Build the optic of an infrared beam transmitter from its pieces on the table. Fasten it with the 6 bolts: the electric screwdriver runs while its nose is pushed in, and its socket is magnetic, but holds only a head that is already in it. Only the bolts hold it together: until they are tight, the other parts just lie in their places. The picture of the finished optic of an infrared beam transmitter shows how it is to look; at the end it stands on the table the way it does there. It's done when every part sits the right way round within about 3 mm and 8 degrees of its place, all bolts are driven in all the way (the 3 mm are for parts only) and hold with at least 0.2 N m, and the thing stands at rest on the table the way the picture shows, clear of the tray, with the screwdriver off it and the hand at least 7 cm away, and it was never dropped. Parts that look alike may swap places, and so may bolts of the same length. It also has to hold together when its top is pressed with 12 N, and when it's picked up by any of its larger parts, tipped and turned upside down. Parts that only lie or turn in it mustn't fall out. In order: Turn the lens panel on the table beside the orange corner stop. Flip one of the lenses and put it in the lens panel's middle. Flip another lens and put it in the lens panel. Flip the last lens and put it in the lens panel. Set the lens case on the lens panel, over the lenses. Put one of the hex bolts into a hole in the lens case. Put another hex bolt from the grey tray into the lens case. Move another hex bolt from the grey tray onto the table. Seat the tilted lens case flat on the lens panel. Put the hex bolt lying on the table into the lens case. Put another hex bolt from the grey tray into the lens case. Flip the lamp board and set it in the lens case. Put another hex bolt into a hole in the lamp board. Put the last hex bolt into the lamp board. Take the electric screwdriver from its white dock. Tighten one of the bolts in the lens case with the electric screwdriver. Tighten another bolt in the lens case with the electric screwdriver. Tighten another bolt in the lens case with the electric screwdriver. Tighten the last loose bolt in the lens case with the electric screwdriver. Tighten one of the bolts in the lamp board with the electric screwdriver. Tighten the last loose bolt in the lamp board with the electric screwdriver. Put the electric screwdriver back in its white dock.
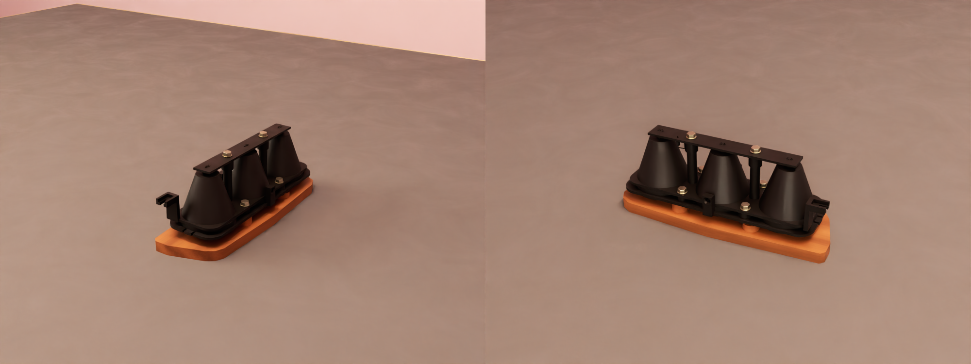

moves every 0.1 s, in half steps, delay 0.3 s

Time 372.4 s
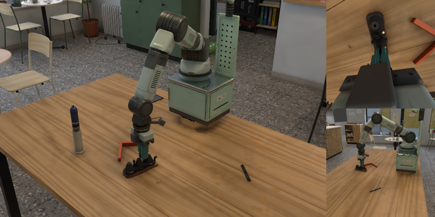C527 R475710553501600500440501580008e506582584

hold
hold
hold
hold
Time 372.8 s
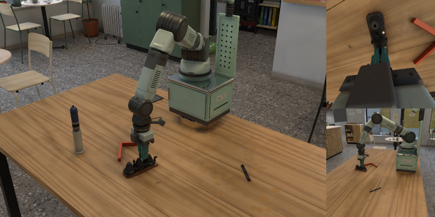C527 R475710553501600500440501580008e506582584

hold
hold
hold
hold
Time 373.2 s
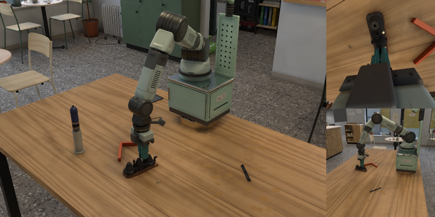C527 R475710553501600500440501580008e506582584

hold
hold
hold
hold
hold
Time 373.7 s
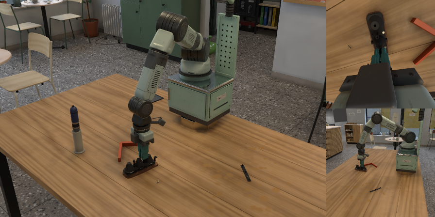C527 R475710553501600500440501580008e506582584

hold
hold
hold
hold
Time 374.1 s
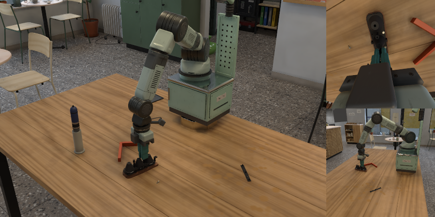C527 R475710553501600500440501580008e506582584

hold
hold
hold
hold
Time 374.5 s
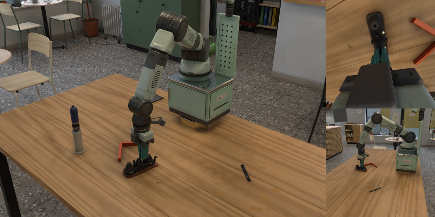C527 R475710553501600500440501580008e506582584

hold
hold
hold
hold
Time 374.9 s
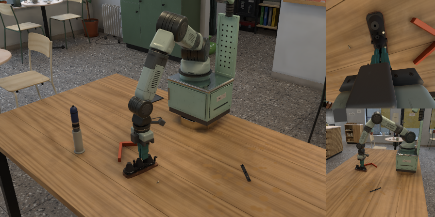C527 R475710553501600500440501580008e506582584

hold
hold
hold
hold
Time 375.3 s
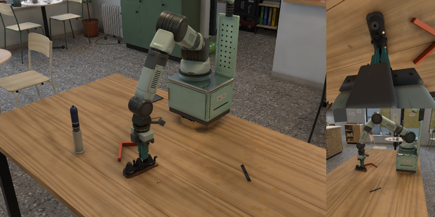C527 R475710553501600500440501580008e506582584

hold
hold
hold
hold
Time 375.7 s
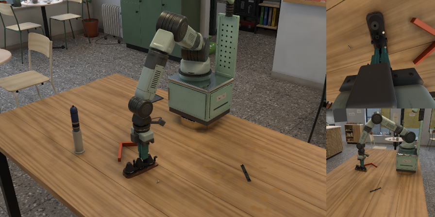C527 R475710553501600500440501580008e506582584

hold
hold
hold
hold
